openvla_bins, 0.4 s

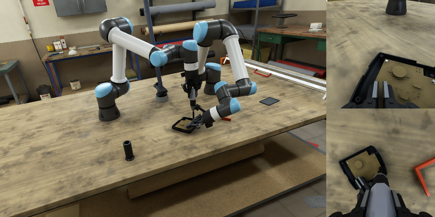R 171 -85 1215, 11 89 45, 87 -31 39, 32. L 156 97 1224, -79 41 46, 26 -46 85, 6. Camera 684, -9 -89 -45

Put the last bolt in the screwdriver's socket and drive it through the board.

129 134 131 128 128 128 64 128 133 130 128 128 128 24
